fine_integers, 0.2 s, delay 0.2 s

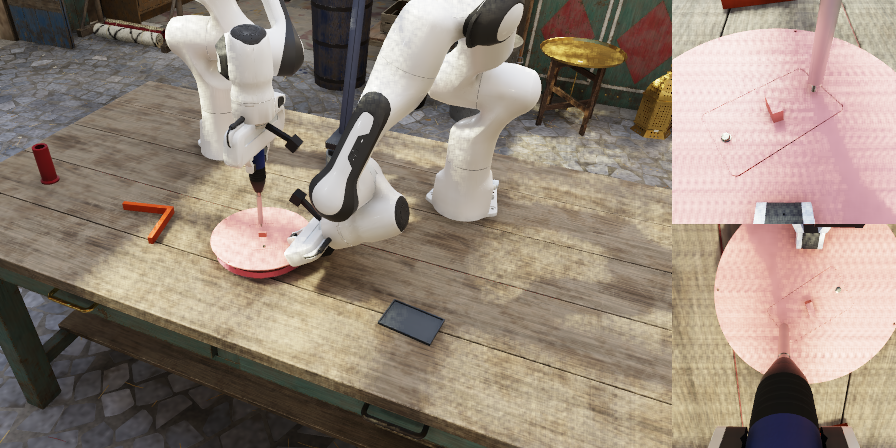R 397 -43 971, 1 0 -100, 100 1 1, 37. L 424 60 812, -1 -86 -50, -100 1 0, 0. Camera 1332 540 1603, -74 -31 -59, -40 92 2
39714,-4285,97070,22072,22211,72,3674,42434,5952,81229,15783,-15913,9101,0

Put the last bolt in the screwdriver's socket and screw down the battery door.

39713,-4285,96870,22085,22187,93,73,42373,5966,80934,15819,-15922,9059,268
